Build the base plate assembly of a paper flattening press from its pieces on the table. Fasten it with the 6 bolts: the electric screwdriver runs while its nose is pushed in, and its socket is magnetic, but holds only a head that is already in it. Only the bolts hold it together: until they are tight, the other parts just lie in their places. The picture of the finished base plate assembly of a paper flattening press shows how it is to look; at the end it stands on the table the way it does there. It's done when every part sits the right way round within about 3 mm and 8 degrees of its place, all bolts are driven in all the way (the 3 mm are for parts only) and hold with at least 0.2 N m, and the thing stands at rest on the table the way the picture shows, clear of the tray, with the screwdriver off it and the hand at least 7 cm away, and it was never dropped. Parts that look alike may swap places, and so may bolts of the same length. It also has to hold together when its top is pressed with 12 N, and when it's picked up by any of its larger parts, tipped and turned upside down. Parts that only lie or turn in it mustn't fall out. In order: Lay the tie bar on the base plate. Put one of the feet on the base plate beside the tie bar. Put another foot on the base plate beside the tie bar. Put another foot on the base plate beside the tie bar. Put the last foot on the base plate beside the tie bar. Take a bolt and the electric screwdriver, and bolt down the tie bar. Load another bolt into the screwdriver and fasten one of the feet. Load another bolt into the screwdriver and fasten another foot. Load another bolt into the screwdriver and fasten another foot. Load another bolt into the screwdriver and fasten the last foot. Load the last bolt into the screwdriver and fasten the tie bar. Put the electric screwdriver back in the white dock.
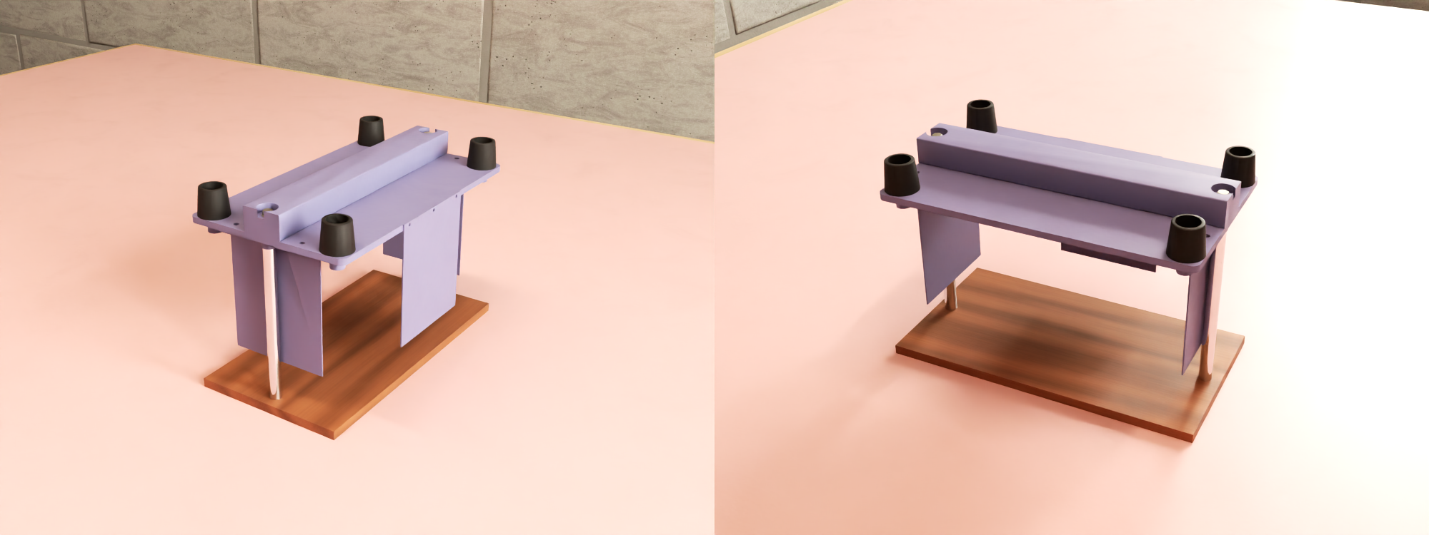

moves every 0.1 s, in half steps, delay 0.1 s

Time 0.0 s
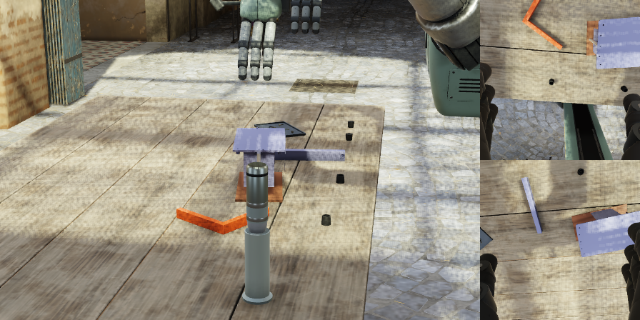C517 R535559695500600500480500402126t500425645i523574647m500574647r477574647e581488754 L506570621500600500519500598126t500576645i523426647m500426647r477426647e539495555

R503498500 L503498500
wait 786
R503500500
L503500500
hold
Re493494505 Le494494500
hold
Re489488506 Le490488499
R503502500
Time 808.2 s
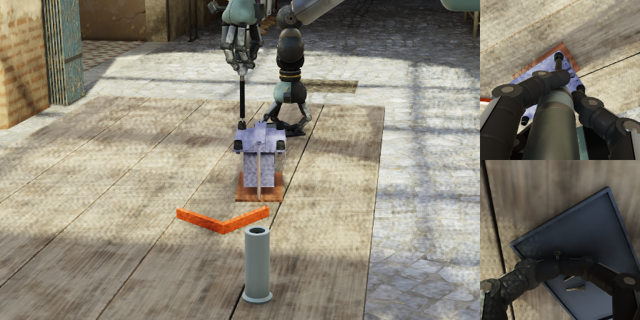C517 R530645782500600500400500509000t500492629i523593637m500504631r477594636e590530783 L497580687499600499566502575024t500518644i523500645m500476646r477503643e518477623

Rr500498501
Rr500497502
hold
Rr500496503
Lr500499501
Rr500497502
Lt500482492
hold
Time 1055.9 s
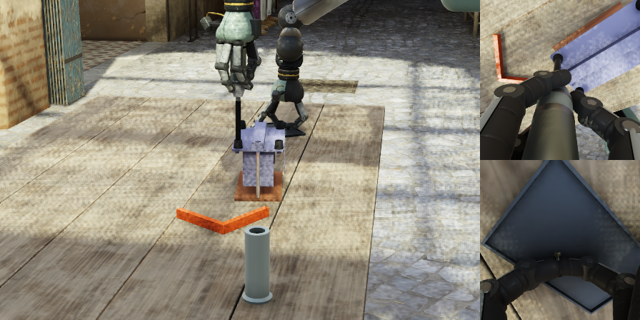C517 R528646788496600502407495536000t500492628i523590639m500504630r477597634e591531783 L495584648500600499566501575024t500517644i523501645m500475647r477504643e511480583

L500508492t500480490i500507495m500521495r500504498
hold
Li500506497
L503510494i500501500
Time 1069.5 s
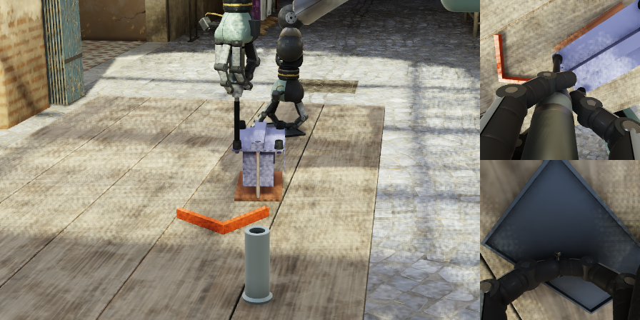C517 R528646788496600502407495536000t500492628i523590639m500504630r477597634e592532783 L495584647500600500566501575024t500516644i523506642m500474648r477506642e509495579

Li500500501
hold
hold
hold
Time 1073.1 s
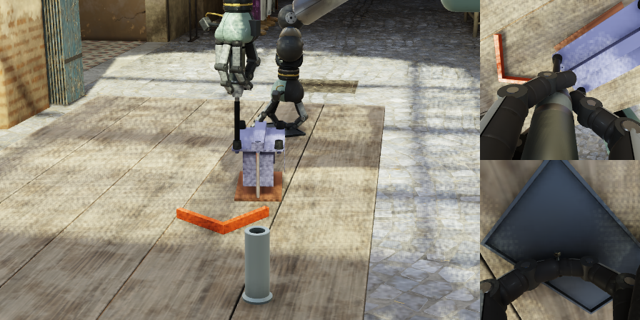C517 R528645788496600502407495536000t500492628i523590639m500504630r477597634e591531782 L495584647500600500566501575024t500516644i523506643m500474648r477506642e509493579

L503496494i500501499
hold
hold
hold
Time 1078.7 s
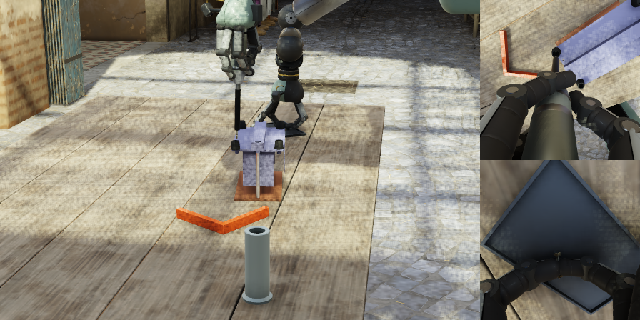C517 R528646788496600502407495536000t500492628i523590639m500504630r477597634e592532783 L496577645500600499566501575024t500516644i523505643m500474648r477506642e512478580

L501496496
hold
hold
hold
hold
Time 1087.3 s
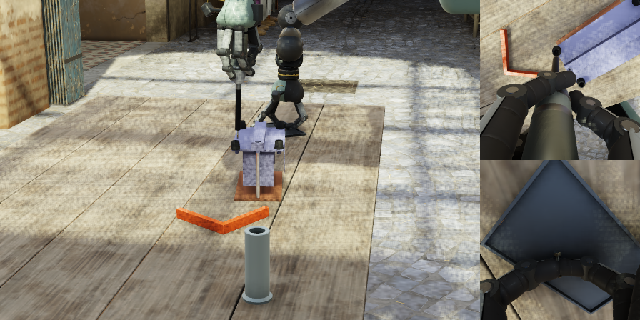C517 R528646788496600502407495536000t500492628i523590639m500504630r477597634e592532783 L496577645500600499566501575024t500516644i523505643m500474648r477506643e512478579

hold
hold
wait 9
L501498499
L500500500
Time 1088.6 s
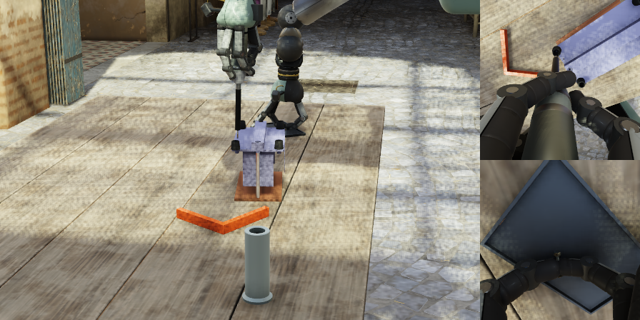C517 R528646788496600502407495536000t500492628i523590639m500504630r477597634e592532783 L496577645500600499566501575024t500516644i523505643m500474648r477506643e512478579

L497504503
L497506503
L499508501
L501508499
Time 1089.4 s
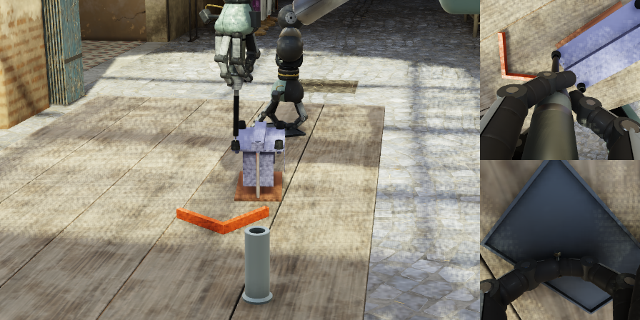C517 R528646788496600502407495536000t500492628i523590639m500504630r477597634e592532783 L495580646500600499566501575024t500516644i523505643m500474648r477506643e511481581

hold
hold
hold
hold
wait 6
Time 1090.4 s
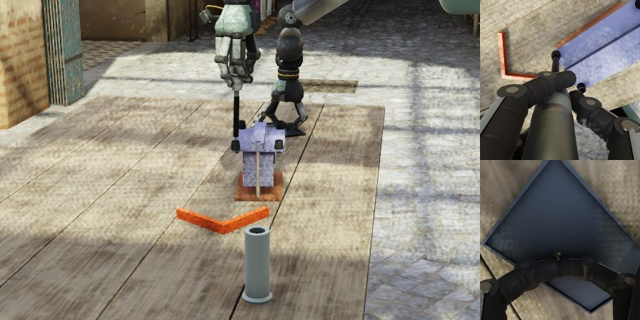C517 R528646788496600502407495536000t500492628i523590639m500504630r477597634e592532783 L495581646500600499566501575024t500516644i523505643m500474648r477506643e511481581

hold
hold
hold
hold
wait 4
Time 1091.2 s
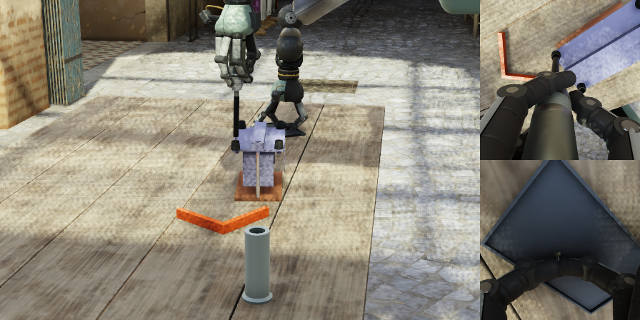C517 R528646788496600502407495536000t500492628i523590639m500504630r477597634e592532783 L495581646500600499566501575024t500516644i523505643m500474648r477506643e511481581

hold
hold
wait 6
L500496497
hold
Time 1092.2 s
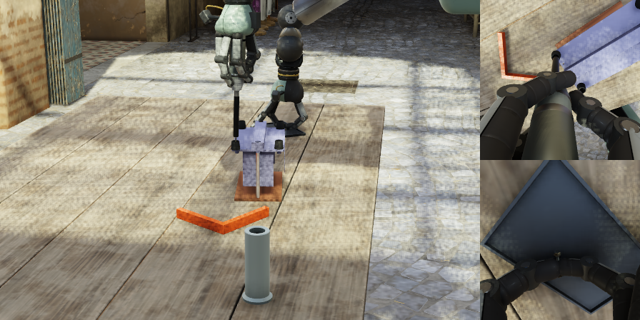C517 R528646788496600502407495536000t500492628i523590639m500504630r477597634e592532783 L495581646500600499566501575024t500516644i523505643m500474648r477506643e511481581

L503498497
L503500497
L503502497
L501502499
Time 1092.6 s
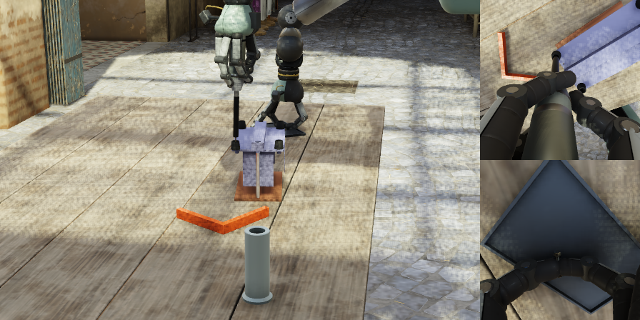C517 R528646788496600502407495536000t500492628i523590639m500504630r477597634e592532783 L495581646500600499566501575024t500516644i523505643m500474648r477506643e511481581

L501504499
L503504497
L503504497
L501502499
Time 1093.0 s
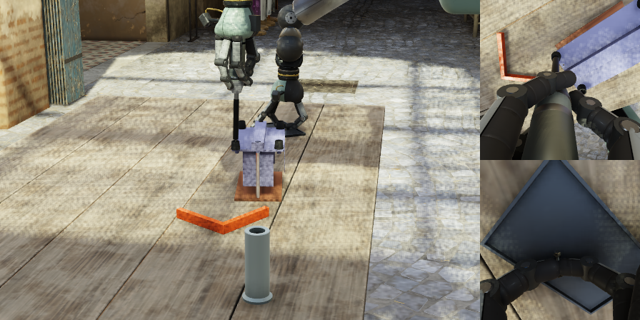C517 R528646788496600502407495536000t500492628i523590639m500504630r477597634e592532783 L495582646500600499566501575024t500516644i523505643m500474648r477506643e511482581

L501500501
hold
L504498501t500484493
L506498503
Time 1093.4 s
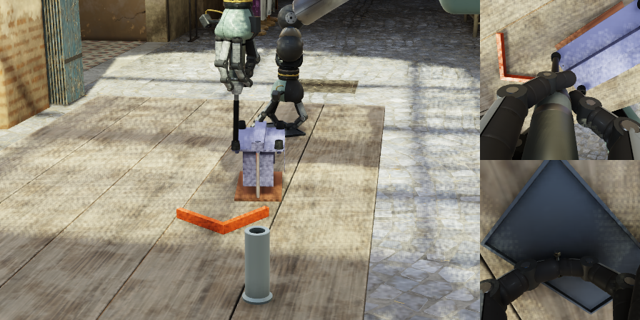C517 R528646788496600502407495536000t500492628i523590639m500504630r477597634e592532783 L495583647500600499566501575024t500516644i523505643m500474648r477506643e511482582

L506498503
L504500501
hold
L503502500
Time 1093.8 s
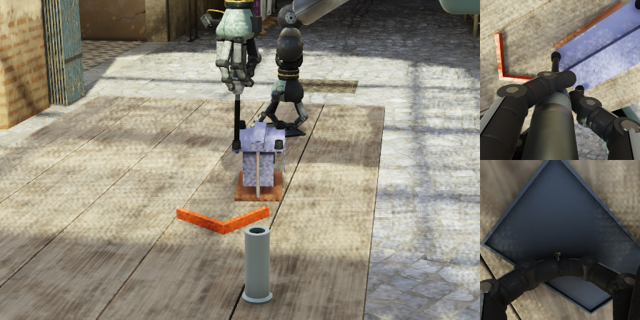C517 R528646788496600502407495536000t500492628i523590639m500504630r477597634e592532783 L496583648500600499566501575024t500516644i523505643m500474648r477506643e511482582

L504502498
R501498499500500500500 L503496497
hold
hold
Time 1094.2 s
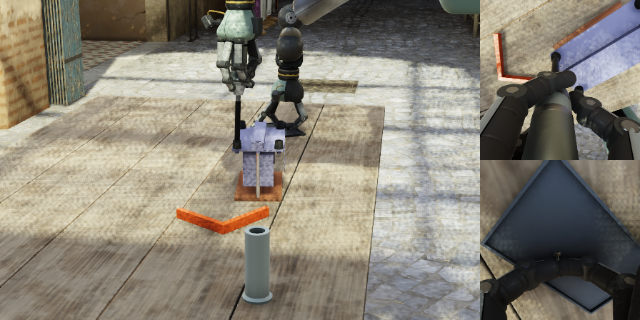C517 R528646788495600502407495536000t500492628i523590639m500504630r477597634e592532783 L496583648499600499566501575024t500516644i523506643m500474648r477506643e511482582

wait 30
L501498499
L503502497
L504506496
L506510497
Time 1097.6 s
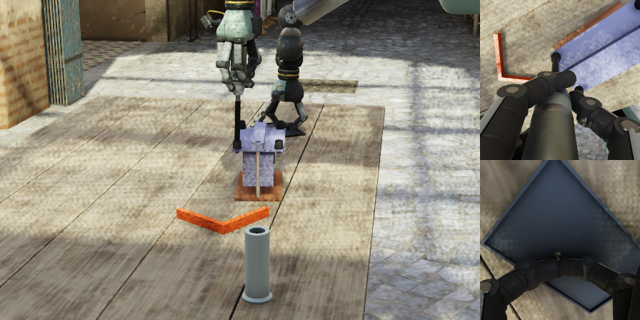C517 R528646788495600502407495536000t500492628i523590639m500504630r477597635e592532783 L496584648499600499566501575024t500516644i523506643m500474648r477506643e511483582

hold
hold
L503506497
L504508496
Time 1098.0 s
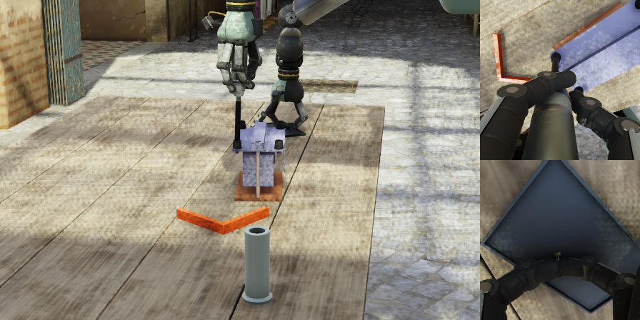C517 R528646788495600502407495536000t500492628i523590639m500504630r477597634e592532783 L496584648499600499566502575024t500516644i523506643m500474648r477506643e511483583

hold
L503508494
hold
hold
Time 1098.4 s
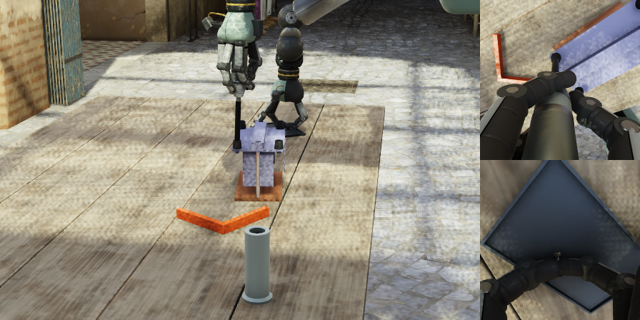C517 R528646788495600502407495536000t500492628i523590639m500504630r477597634e592532783 L496585648499600499566502575024t500516644i523506643m500474648r477506643e511483582

L503508494
hold
L504508496
hold
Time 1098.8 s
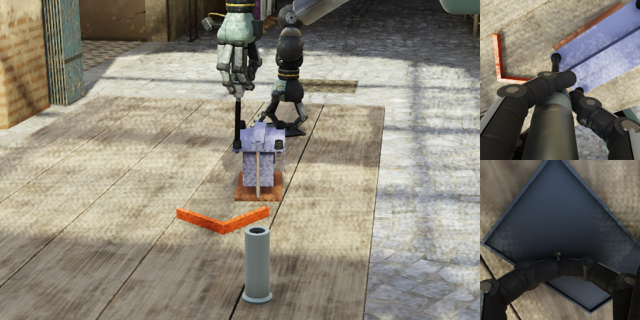C517 R528646788495600502407495536000t500492628i523590639m500504630r477597634e592532783 L496585648499600499566501575024t500516644i523506643m500474648r477506642e511483582

L506508497
hold
L504508498
hold
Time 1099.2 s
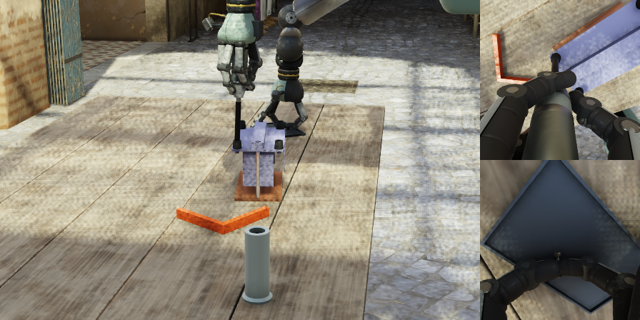C517 R528646788495600502407495536000t500492628i523590639m500504630r477597635e592532783 L496585648499600499566502575024t500515644i523506643m500474648r477506642e510484583

L503510497m500527490
hold
L501508496
hold
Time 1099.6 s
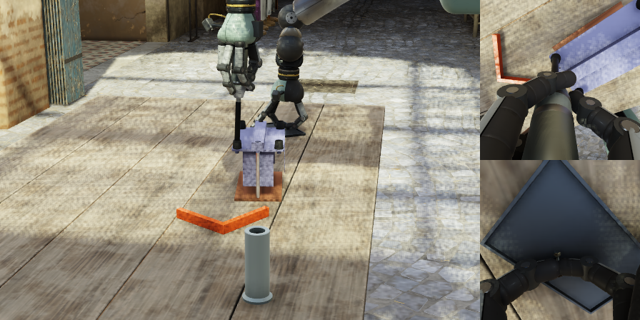C517 R528646788495600502407495536000t500492628i523590639m500504630r477597634e592532783 L496585648499600499566502575024t500515644i523506643m500474648r477506642e510484583

L501508496
L503508494
hold
L504510493
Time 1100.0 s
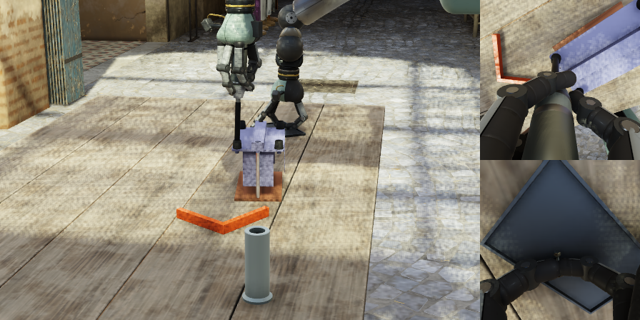C517 R528646788495600502407495536000t500492628i523590639m500504630r477597634e592532783 L496585648499600499566501575024t500516644i523506643m500474648r477506642e510484583

hold
L504508496
hold
hold
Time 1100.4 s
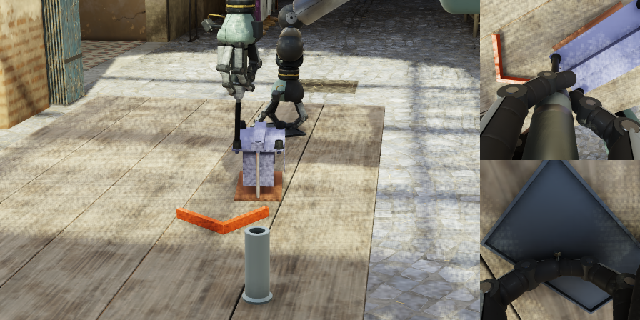C517 R528646788495600502407495536000t500492628i523590639m500504630r477597634e592532783 L496585648499600499566501575024t500515644i523506643m500474648r477506642e510484583

hold
hold
hold
Le491572486
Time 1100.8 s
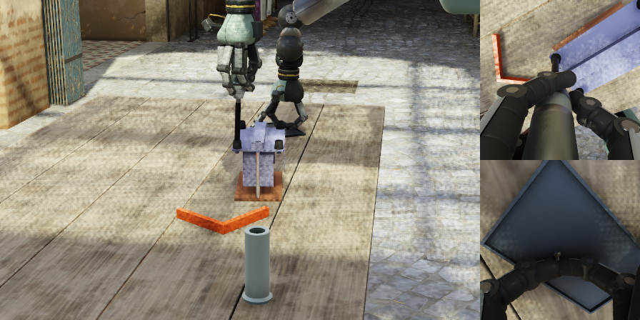C517 R528646788495600502407495536000t500492628i523590639m500504630r477597635e592532783 L496585648499600499566501575024t500516644i523506643m500474648r477506642e510484583

L504508496
L503510494
hold
hold
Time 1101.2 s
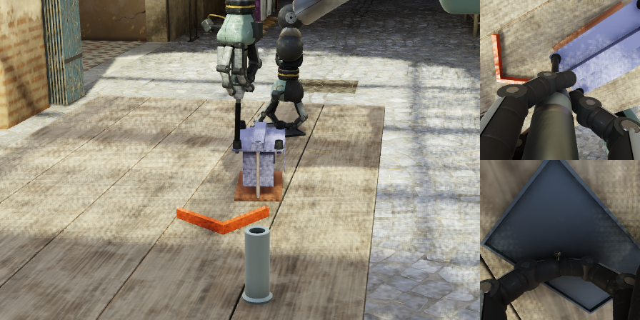C517 R527645788495600502407495536000t500492628i523590639m500504630r477596635e592532783 L496586648499600499566501575024t500515644i523506643m500474648r477506642e509492580

L504508496
hold
L503510494
hold
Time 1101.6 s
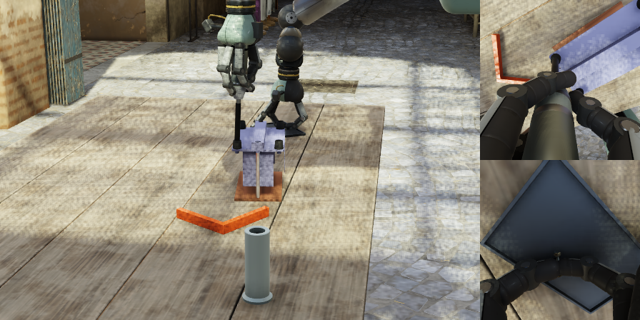C517 R528646788495600502407495536000t500492628i523590639m500504630r477596635e592532783 L496586648499600499566501575024t500515644i523506643m500474648r477506642e509492580

hold
hold
hold
hold
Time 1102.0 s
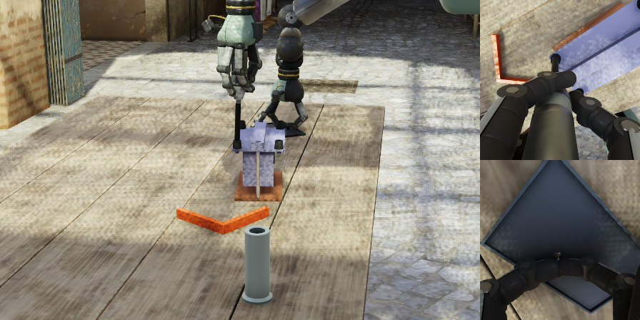C517 R528646788495600502407495536000t500492628i523590639m500504630r477596635e592532783 L496586648499600499566501575024t500515644i523506643m500474648r477506642e509492580

L504510496
hold
hold
hold
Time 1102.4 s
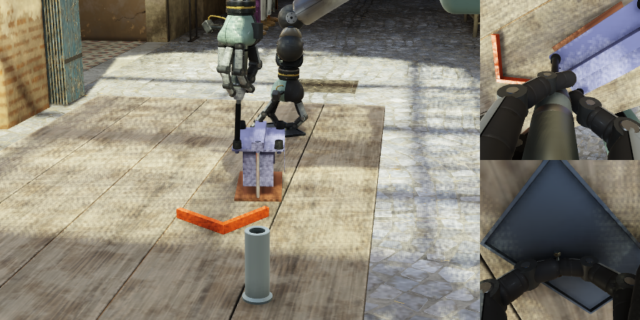C517 R528646788495600502407495536000t500492628i523590639m500504630r477596635e592532783 L496586648499600499566502575024t500515644i523506643m500474648r477506642e509493580

hold
hold
R503492497
R501486496
